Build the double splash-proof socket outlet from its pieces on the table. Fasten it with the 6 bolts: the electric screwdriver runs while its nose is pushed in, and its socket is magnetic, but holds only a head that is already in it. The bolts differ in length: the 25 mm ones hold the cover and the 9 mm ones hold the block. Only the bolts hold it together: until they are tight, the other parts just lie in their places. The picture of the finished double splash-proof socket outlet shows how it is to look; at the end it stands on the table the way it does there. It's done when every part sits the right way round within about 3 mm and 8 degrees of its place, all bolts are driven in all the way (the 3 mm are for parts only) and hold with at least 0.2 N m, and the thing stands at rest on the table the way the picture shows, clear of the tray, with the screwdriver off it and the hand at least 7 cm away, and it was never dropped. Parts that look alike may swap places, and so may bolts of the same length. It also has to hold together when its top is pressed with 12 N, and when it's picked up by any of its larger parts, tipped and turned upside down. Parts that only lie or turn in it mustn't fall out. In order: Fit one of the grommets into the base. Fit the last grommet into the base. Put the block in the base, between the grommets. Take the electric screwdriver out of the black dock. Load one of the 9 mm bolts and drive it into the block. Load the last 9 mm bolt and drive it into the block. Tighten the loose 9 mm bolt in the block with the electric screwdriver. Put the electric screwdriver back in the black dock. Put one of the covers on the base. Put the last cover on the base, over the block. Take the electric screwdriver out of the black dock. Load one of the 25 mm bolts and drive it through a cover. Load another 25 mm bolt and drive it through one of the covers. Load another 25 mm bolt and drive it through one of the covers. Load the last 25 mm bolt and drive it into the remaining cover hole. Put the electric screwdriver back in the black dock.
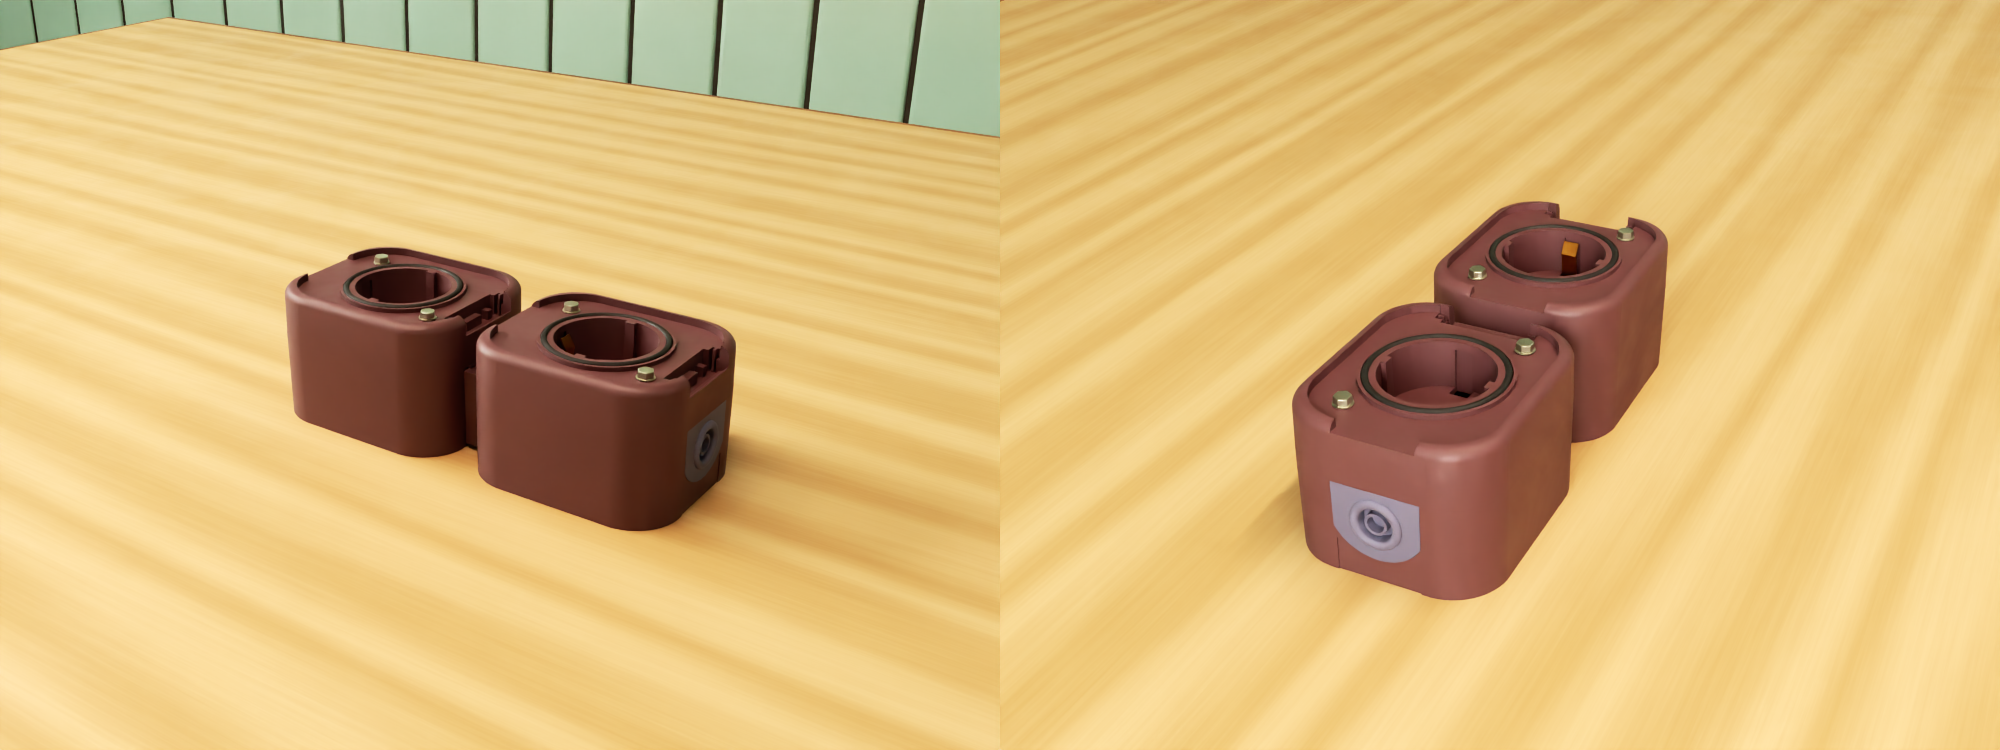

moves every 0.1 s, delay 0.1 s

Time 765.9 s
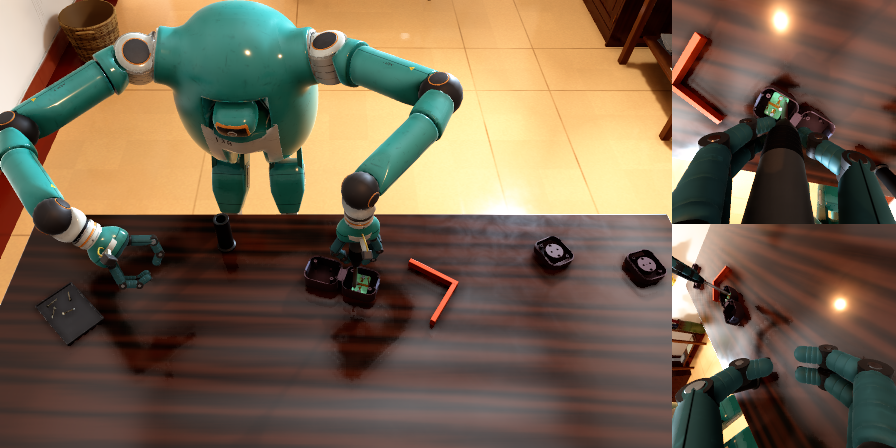C550 R401754432569572495440553440020t500481629i512518631m488518631e319712497 L511753442500600507402502482024t500522645i512483645m488479646e554685498

hold
hold
hold
hold
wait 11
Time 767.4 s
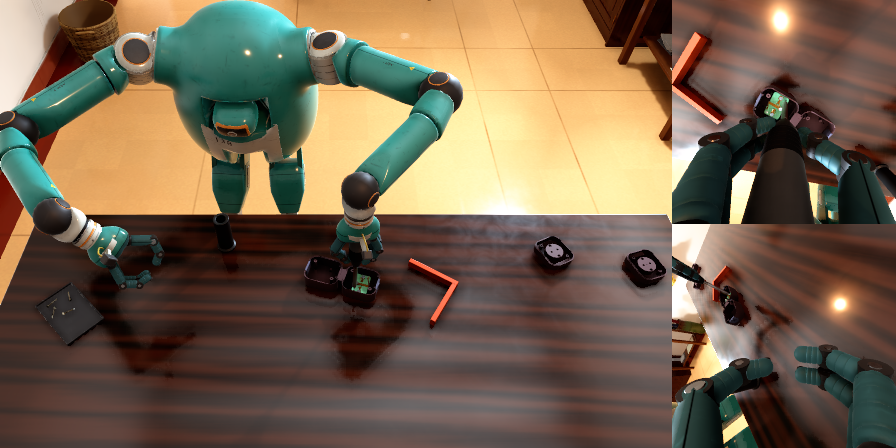C550 R401754432569572495440553440020t500481629i512518631m488518631e319712497 L511753442500600507402502482024t500522645i512483645m488479646e554685498

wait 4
Li500512495
hold
hold
hold
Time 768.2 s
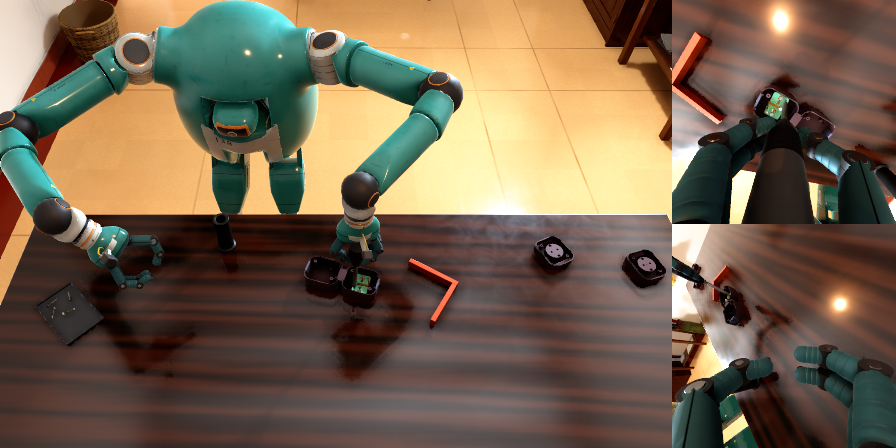C550 R401754432569572495440553440020t500481629i512518631m488518631e319712497 L511753442500600507402502482024t500522645i512483645m488479646e554685498

hold
hold
hold
hold
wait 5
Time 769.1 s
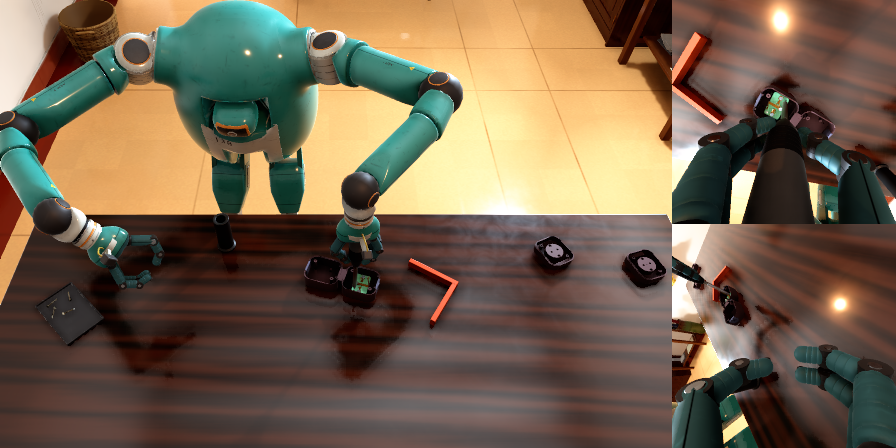C550 R401754432569572495440553440020t500481629i512518631m488518631e319712497 L511753442500600507402502482024t500522645i512483645m488479646e554685498

hold
hold
hold
hold
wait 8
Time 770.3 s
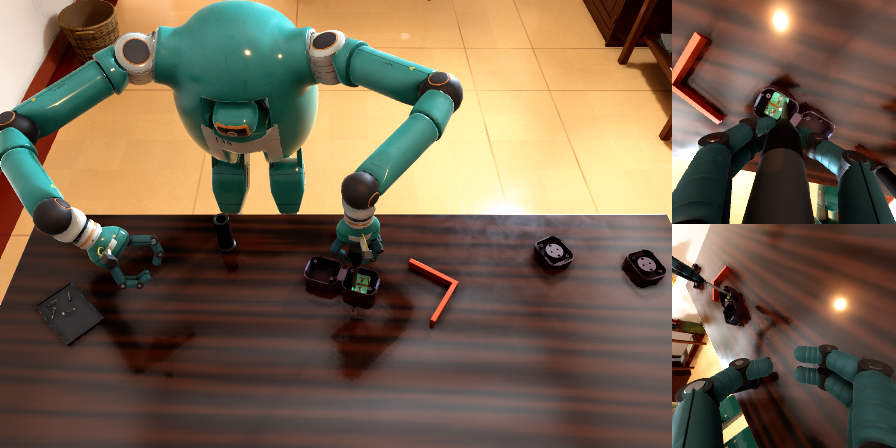C550 R401754432569572495440553440020t500481629i512518631m488518631e319712497 L511753442500600507402502482024t500522645i512483645m488479646e554685498

hold
hold
hold
hold
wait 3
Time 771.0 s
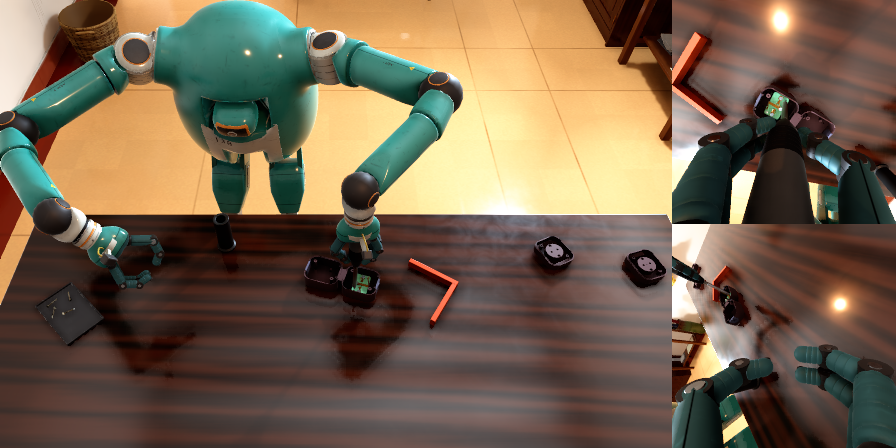C550 R401754432569572495440553440020t500481629i512518631m488518631e319712497 L511753442500600507402502482024t500522645i512483645m488479646e554685498

hold
hold
hold
hold
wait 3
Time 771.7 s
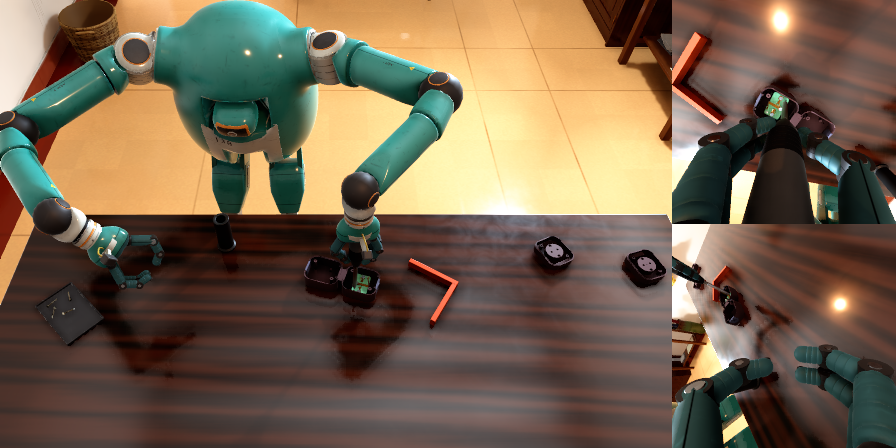C550 R401754432569572495440553440020t500481629i512518631m488518631e319712497 L511753442500600507402502482024t500522645i512483645m488479646e554685498

hold
hold
hold
hold
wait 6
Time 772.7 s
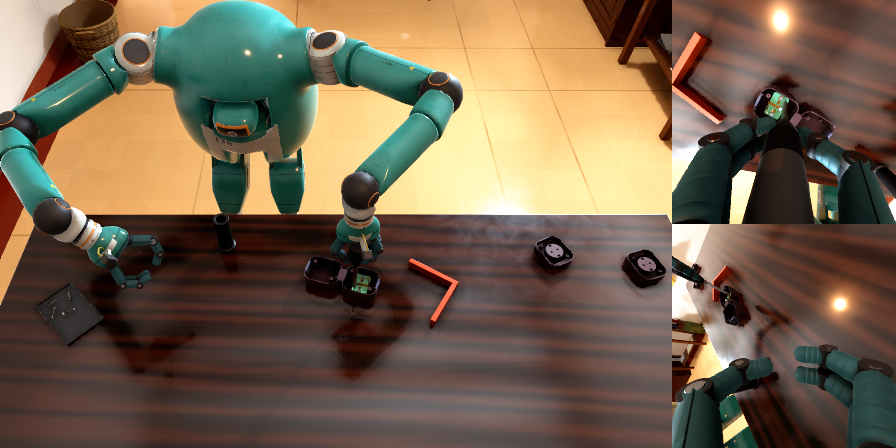C550 R401754432569572495440553440020t500481629i512518631m488518631e319712497 L511753442500600507402502482024t500522645i512483645m488479646e554685498

hold
hold
hold
hold
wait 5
